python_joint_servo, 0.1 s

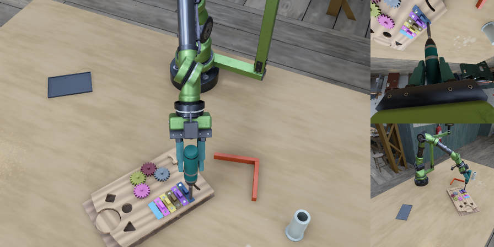R joints 3 14 28 110 -15 26 -6, 459 191 196, 52 27 -81, -47 88 -1, 37. Camera 936 397 993, -57 -26 -78, -42 91 0
arm.servo_j([0.061, 0.238, 0.487, 1.916, -0.262, 0.457, -0.111])
arm.gripper.move(0.037)

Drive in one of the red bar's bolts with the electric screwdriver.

arm.servo_j([-0.140, 0.223, 0.319, 1.913, -0.469, 0.481, 0.231])
arm.gripper.move(0.000)
